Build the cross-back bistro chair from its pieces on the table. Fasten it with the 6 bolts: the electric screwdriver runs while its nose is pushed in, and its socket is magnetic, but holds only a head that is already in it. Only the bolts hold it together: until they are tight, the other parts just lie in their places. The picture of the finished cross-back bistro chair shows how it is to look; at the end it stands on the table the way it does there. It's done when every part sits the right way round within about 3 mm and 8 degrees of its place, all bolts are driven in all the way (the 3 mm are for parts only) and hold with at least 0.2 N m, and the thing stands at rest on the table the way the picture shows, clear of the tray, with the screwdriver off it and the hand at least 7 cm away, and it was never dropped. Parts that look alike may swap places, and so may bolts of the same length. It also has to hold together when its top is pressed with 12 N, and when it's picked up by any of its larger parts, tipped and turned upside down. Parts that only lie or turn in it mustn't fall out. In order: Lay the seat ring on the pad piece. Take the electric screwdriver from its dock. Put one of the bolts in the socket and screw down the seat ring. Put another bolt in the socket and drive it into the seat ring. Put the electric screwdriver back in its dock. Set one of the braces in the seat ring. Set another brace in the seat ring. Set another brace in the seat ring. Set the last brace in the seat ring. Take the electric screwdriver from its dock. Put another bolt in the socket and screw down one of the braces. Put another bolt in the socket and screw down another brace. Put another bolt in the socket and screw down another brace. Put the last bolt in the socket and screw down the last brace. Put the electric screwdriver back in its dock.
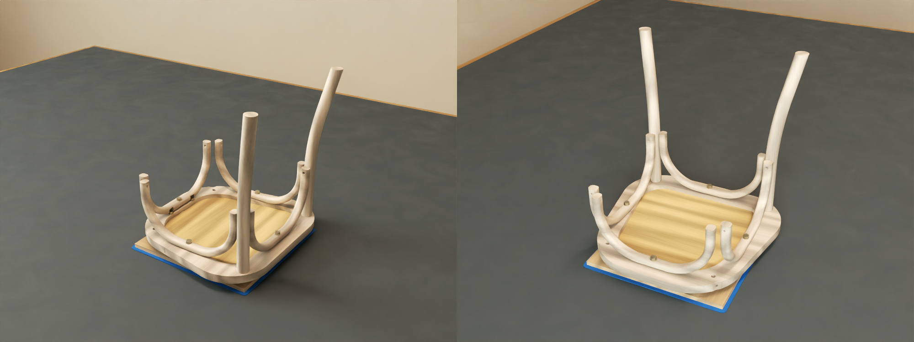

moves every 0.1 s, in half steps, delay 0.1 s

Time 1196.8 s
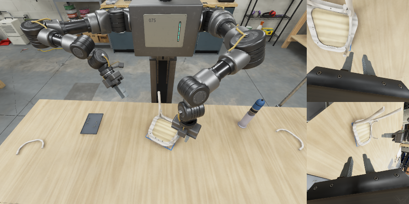C547 R462627378551577461569437464030e367562418 L537651330500600500584500446028e584557364

L607510468500510500507e566496505
L616512476500512500500
L620514488500512500500
L620518502500512500500
L616516512498514500500e588494522
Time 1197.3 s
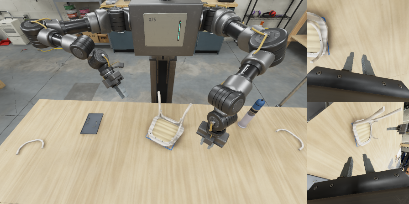C547 R462627378551577461569437464030e367562418 L562654324500600501579501439025e598557366

L614516516498516500500
L614516516500516500500
L614518516500514500500
L614512512500514500500
L616512512500516500500e571512535
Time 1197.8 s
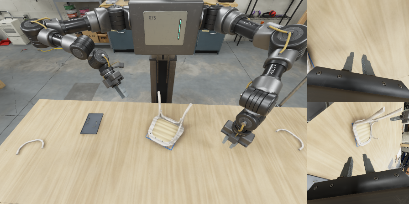C547 R462627378551577461569437464030e367561418 L592658328499600500570501429025e622557374

L614514514500516500500
L616516520500514498500
L618516522500514498500e565516543
L618514522500514500500
L616514524500514500500
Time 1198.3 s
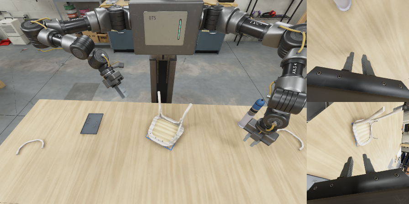C547 R462627378551577461569437464030e367563418 L621662332500600500561500420025e638561384

L607508528498512500500e551512543
L599512538498510500500
L599514550500510500500
L597518558500510498500
L599512560500508498500e553512561
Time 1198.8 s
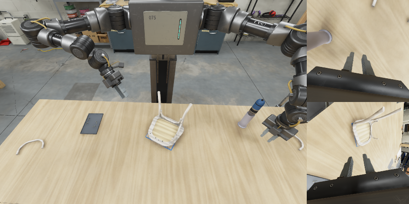C547 R462627378551577461569437464030e367562418 L646665342499600500552501415025e650563395

L599510560500508500500
L597510556500508500500
L583508546500506500500
L561506533500504500500
L540504521
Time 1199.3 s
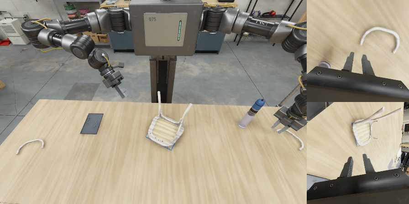C547 R462627378551577461569437464030e367562418 L669668355499600500547500412025e659566407

L518500508
hold
hold
hold
hold
hold
L500500500
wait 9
R498500500502502500500e508444488
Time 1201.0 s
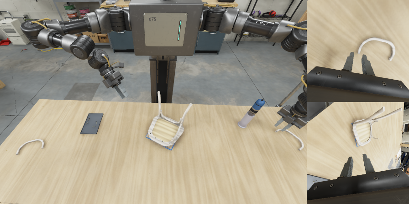C547 R462627378551577461569437464030e367562418 L672668356500600500547500411025e660566408

hold
R498498498 L500500500500502500500
hold
hold
hold
